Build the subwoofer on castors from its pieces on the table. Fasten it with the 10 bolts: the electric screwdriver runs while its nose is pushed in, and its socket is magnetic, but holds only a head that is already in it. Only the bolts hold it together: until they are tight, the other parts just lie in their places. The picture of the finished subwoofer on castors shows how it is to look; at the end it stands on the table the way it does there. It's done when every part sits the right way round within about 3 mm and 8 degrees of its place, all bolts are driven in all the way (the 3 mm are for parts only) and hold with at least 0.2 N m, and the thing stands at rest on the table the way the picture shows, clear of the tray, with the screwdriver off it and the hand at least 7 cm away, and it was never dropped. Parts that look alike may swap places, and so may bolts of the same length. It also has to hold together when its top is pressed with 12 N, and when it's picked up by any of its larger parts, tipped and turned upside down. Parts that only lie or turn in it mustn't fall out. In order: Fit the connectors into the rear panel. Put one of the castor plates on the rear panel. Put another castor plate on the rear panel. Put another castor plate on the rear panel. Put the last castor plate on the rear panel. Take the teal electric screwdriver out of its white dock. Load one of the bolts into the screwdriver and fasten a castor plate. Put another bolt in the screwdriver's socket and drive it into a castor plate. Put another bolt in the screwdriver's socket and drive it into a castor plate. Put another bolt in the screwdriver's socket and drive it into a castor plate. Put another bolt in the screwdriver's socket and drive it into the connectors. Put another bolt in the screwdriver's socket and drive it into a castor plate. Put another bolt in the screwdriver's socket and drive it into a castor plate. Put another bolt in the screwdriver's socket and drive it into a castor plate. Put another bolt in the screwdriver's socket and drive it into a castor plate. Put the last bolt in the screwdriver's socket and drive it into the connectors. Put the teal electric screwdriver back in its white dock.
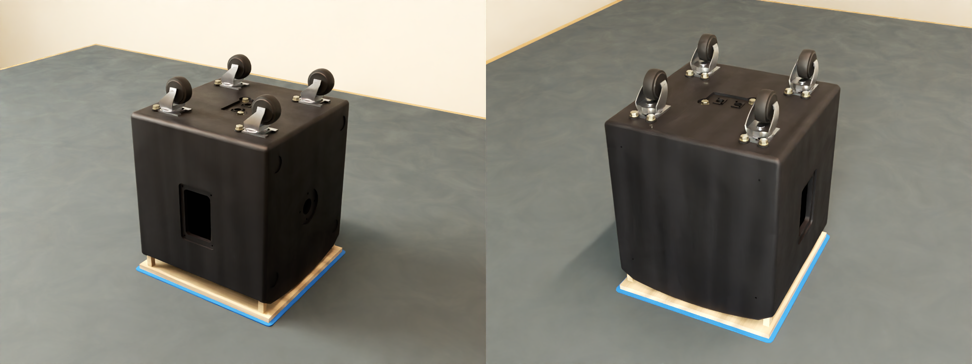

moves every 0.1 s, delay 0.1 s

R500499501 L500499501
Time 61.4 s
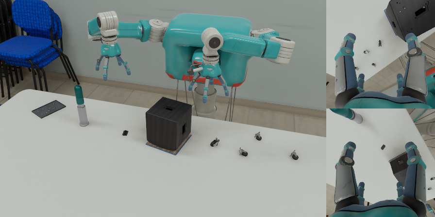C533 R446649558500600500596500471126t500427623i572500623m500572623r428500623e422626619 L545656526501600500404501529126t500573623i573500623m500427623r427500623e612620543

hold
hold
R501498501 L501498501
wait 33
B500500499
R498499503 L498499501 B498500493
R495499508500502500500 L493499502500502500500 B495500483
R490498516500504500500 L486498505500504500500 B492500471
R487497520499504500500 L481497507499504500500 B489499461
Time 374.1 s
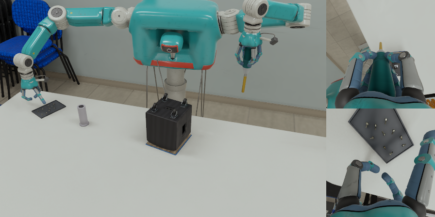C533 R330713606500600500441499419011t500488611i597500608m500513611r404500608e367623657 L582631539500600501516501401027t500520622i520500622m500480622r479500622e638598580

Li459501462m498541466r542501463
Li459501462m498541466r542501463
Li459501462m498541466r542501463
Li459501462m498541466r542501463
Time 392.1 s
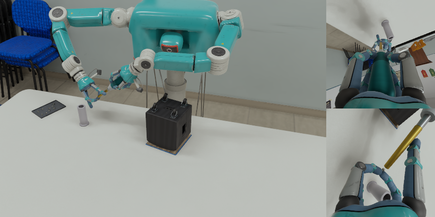C533 R420700580557571458441499419000t500495611i581500620m500506611r424500622e367625661 L446674571430567525493528404027t500520622i520500622m500480622r479500622e556638557

R500497501 L499504499i459503461m498540467r542503462
L499501501i459503461m498540467r542503462
L499498501i459503461m498540467r542503462
Li459503462m498540468r542503463
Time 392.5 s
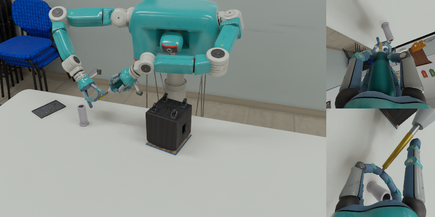C533 R420700581557571458441499419000t500495611i581500620m500506611r424500622e367625661 L445676571430567525493528404027t500520622i520500622m500480622r479500622e555639558

Li459503462m498540468r542503463
Li459503461m498540467r542503462
Li459503461m498540467r542503462
Li459503461m498540467r542503462
Li459503462m498540468r542503463
Li459503462m498540468r542503463
Li459503461m498540467r542503462
Rm500488489 L500498501i459503461m498540467r542503462
Li459503461m498540467r542503462
Li459503462m498540468r542503463
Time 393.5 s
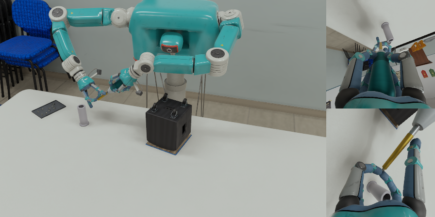C533 R420700581557571458441499419000t500495611i581500620m500506611r424500622e367625661 L445676571430567525493528404027t500520622i520500622m500480622r479500622e555639558

L500498501503497499500i459503462m498540468r542503463
L500498501509492497500i459503461m498540467r542503462
L500498501513489495500i459503461m498540467r542503462
R501498501 L500498501513488495500i459503462m498540468r542503463
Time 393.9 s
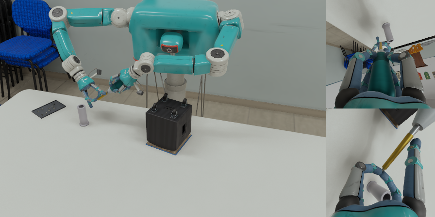C533 R420700581557571458441499419000t500495611i581500620m500506611r424500622e367625661 L445676571430567526504539408027t500520622i520500622m500480622r479500622e555639558

L500498501513487495500i459503462m498540468r542503463
L500498501514487495500i459503462m498540468r542503463
L500498501514488495500i459503461m498540467r542503462
L500498501514488495500i459503461m498540467r542503462
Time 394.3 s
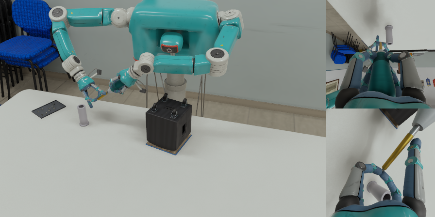C533 R420700581557571458441499419000t500495611i581500620m500506611r424500622e367625661 L445676571430566526524556421027t500520622i520500622m500480622r479500622e555640558

L500498501514487495500i459503462m498540468r542503463
L500498500513487495500i459503461m498540468r541503463
Rt500506495 L501498500513488495500i459503462m498540468r542503463
L500497501514488495500i459503461m498540468r542503462
